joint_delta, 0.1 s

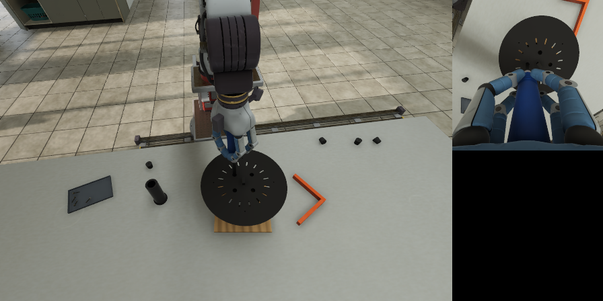R joints 1 32 81 0 65 -41, 923 -9 274, 3 1 -100, 76 64 3, 8, tips 19 -11 145, 18 12 145, -18 6 145, -18 -5 146. Torso joints 380. Base. Camera 1235 -56 672, -62 6 -78, 13 99 -3

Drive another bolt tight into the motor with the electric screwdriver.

R500501505499494501492t498518490i506473484m506482490r506521488
